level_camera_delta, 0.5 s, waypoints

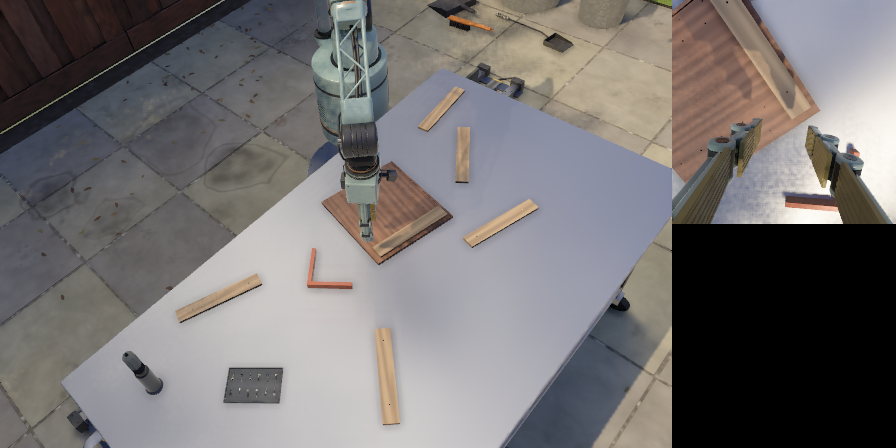R -39 1292 1022, 1 100 0, -14 1 -99, 64. Base. Camera 1404, -8 78 62, 99 10 0

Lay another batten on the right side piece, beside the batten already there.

R406500471499569501500 B500500500
